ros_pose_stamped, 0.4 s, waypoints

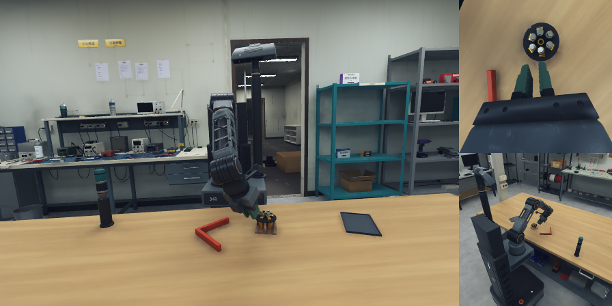R 491 132 78, -45 34 -83, 56 83 3, 15. Base. Camera 1158 143 369, -98 -11 -15, -10 99 -4
pose: {position: {x: 0.4906, y: 0.1316, z: 0.0782}, orientation: {x: -0.274, y: -0.916, z: -0.101, w: 0.274}}
gripper: {position: 0.0149}
base: {forward: 0.0000, left: 0.0000, turn_left: 0.000}

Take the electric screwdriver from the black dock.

pose: {position: {x: 0.4830, y: 0.0435, z: 0.1087}, orientation: {x: -0.171, y: -0.950, z: -0.090, w: 0.246}}
gripper: {position: 0.0699}
base: {forward: 0.0002, left: 0.0000, turn_left: 0.000}
